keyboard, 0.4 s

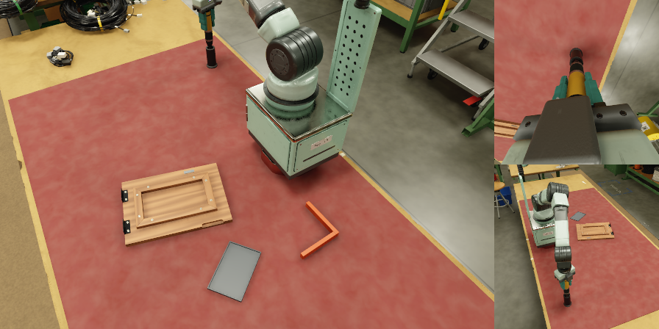R -167 741 1388, 0 100 0, 65 -1 76, 32. Camera 1690, -1 76 65, 100 1 0

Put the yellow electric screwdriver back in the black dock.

> d1 f3 s3 x32
